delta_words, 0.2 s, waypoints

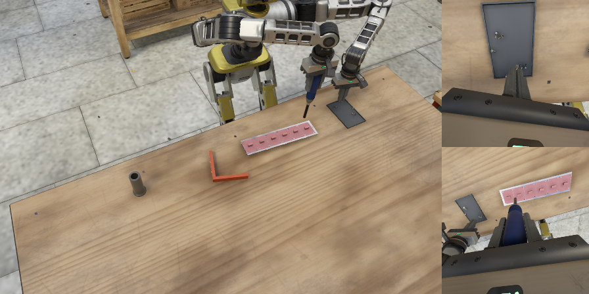R 326 851 905, 0 100 0, -94 0 -35, 32. L 515 1064 1058, 1 100 -9, -98 0 -18, 2. Base. Camera 1876, 0 80 60, 100 0 0

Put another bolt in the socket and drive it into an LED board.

R up 1 close 32 L left 24 up 9 near 19 tipnear 6 cw 21 close 2
